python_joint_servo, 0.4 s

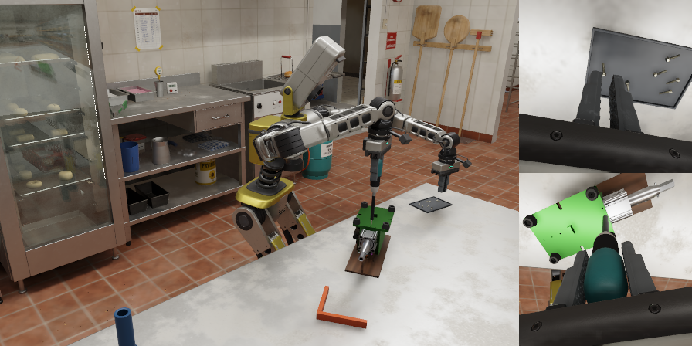R joints 117 48 -94 93 -71 105 -132, 443 -238 292, 0 0 -100, -1 -100 0, 35. L joints 90 39 -101 57 -84 81 166, 570 326 65, 0 0 -100, -52 -85 0, 11. Torso joints 328. Base. Camera 799 -1554 798, -47 81 -35, 86 51 -1
right.servo_j([2.048, 0.832, -1.640, 1.628, -1.231, 1.832, -2.300])
right.gripper.move(0.035)
left.servo_j([1.567, 0.682, -1.755, 1.002, -1.473, 1.419, 2.905])
left.gripper.move(0.011)
torso.move(0.328)
base.move(0.000, 0.000, 0.000)

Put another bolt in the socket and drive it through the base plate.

right.servo_j([2.050, 0.832, -1.639, 1.628, -1.231, 1.833, -2.299])
right.gripper.move(0.025)
left.servo_j([1.579, 0.702, -1.749, 1.128, -1.492, 1.424, 2.706])
